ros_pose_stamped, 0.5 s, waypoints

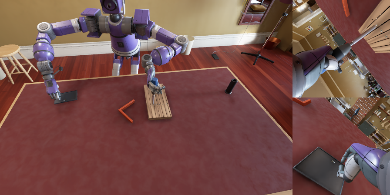R 577 -322 28, 0 -1 -100, 90 45 0, 2, tips 17 34 106, 18 60 108, 7 43 74, -10 40 66. L 580 374 198, 50 86 -11, -84 51 17, 0, tips 19 -68 114, 22 -74 125, 5 -42 121, -13 -61 121. Base. Camera 1212 335 789, -68 -6 -73, -11 99 2
right_pose: {position: {x: 0.5768, y: -0.3222, z: 0.0280}, orientation: {x: 0.526, y: 0.850, z: -0.002, w: 0.002}}
right_gripper: {position: 0.0022}
right_thumb: {thumb_x: 0.0172, thumb_y: 0.0344, thumb_z: 0.1063}
right_index: {index_x: 0.0182, index_y: 0.0596, index_z: 0.1080}
right_middle: {middle_x: 0.0067, middle_y: 0.0435, middle_z: 0.0744}
right_ring: {ring_x: -0.0099, ring_y: 0.0401, ring_z: 0.0659}
left_pose: {position: {x: 0.5804, y: 0.3735, z: 0.1981}, orientation: {x: -0.316, y: 0.674, z: 0.382, w: 0.548}}
left_gripper: {position: 0.0000}
left_thumb: {thumb_x: 0.0189, thumb_y: -0.0682, thumb_z: 0.1144}
left_index: {index_x: 0.0218, index_y: -0.0738, index_z: 0.1246}
left_middle: {middle_x: 0.0050, middle_y: -0.0419, middle_z: 0.1209}
left_ring: {ring_x: -0.0126, ring_y: -0.0613, ring_z: 0.1213}
base: {forward: 0.0000, left: 0.0000, turn_left: 0.000}

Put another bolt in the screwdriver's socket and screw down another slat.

right_pose: {position: {x: 0.5766, y: -0.3222, z: 0.0280}, orientation: {x: 0.526, y: 0.850, z: -0.002, w: 0.002}}
right_gripper: {position: 0.0020}
right_thumb: {thumb_x: 0.0173, thumb_y: 0.0342, thumb_z: 0.1064}
right_index: {index_x: 0.0182, index_y: 0.0597, index_z: 0.1080}
right_middle: {middle_x: 0.0067, middle_y: 0.0435, middle_z: 0.0745}
right_ring: {ring_x: -0.0102, ring_y: 0.0403, ring_z: 0.0658}
left_pose: {position: {x: 0.5794, y: 0.3733, z: 0.1888}, orientation: {x: -0.318, y: 0.676, z: 0.379, w: 0.546}}
left_thumb: {thumb_x: 0.0216, thumb_y: -0.0882, thumb_z: 0.0992}
left_index: {index_x: 0.0209, index_y: -0.0632, index_z: 0.1229}
left_middle: {middle_x: 0.0050, middle_y: -0.0362, middle_z: 0.1180}
base: {forward: 0.0000, left: 0.0001, turn_left: 0.000}
